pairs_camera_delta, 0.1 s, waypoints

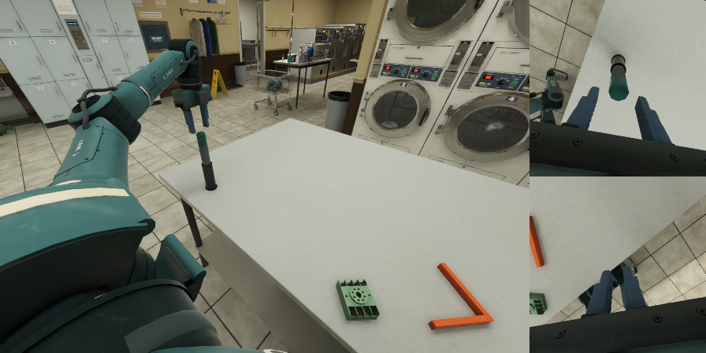R 438 303 151, 1 81 59, 33 56 -76, 17. L -217 -166 664, 0 81 59, 50 -51 70, 52. Base. Head 43 36. Camera 515, 0 -81 -59

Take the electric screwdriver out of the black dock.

R: position x=-1 y=+1 z=+0 rotation rx=-0.5 ry=+0.2 rz=+0.5 | L: position x=-2 y=+7 z=+7 rotation rx=+0.0 ry=+9.1 rz=+6.1 | base forward=+0 left=+0 turn_left=+0.0 | head pan=-0.3 tilt=+0.1
